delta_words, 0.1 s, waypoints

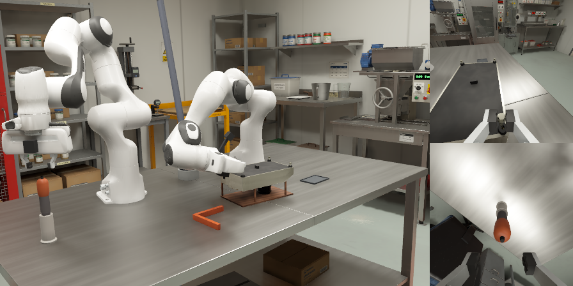R -534 290 1235, 0 100 0, 100 0 -7, 55. L 82 372 1503, 88 24 41, 42 0 -91, 11. Camera 1297, -1 19 98, 100 3 0

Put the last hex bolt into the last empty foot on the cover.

R right 0 ccw 1 L right 1 down 4 near 1 tipaway 0 close 11
